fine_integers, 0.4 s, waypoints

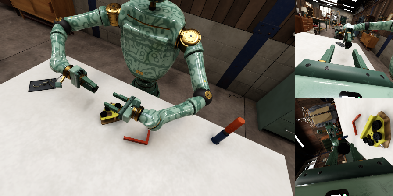R 513 -74 197, -1 97 -24, -2 -24 -97, 37. L 542 52 219, 0 -100 0, -100 0 0, 56. Base. Camera 852 313 711, -63 -19 -75, -44 89 14
51342,-7441,19687,-18166,157,224,3692,54170,5249,21912,12121,-12111,12150,5595,0,0,0

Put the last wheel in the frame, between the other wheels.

54150,-833,22102,-15862,78,36,2496,54172,5259,21919,12116,-12108,12147,5595,-1,-8,0
